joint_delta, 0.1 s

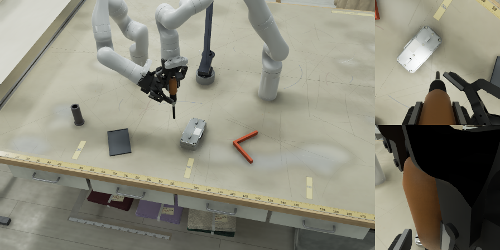R joints -22 29 -27 124 -65 51 -39, 400 -79 226, 0 85 -53, 100 0 0, 61. L joints 55 31 9 69 -4 81 -82, 400 -70 286, 1 1 -100, 58 -82 -1, 36. Camera 1592 259 1328, -68 -15 -72, -21 98 -1

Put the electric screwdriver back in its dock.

R500500500500500500500460 L500500500499500502500465
